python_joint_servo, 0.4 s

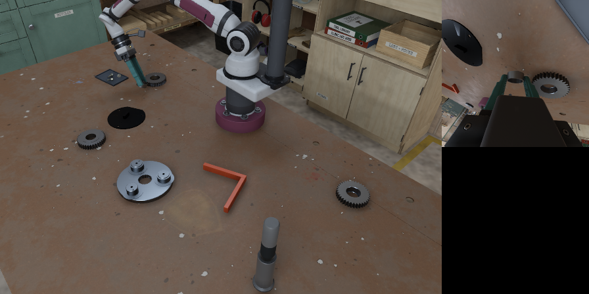R joints 69 62 65 -25 99 -58, 161 -366 47, -10 49 -87, -70 -65 -29, 37. Camera 737 746 758, -50 -57 -65, -75 66 0
arm.servo_j([1.207, 1.083, 1.143, -0.442, 1.720, -1.014])
arm.gripper.move(0.037)

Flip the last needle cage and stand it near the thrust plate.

arm.servo_j([1.064, 1.097, 1.300, -0.555, 1.807, -0.621])
arm.gripper.move(0.000)
